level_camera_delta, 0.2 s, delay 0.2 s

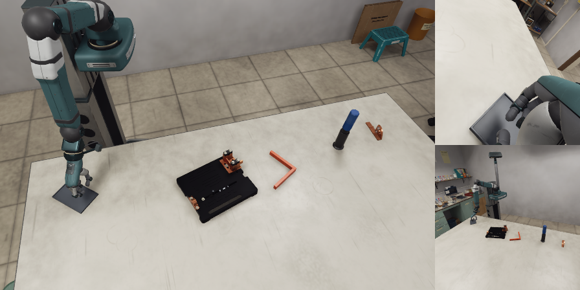R -494 1012 632, 15 99 3, -31 7 -95, 7, tips 18 31 107, 18 63 108, 6 44 74. Base. Camera 1047, 0 76 65, 100 0 0

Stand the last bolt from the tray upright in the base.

R449509523501515498501t500500500i500500500m500500500
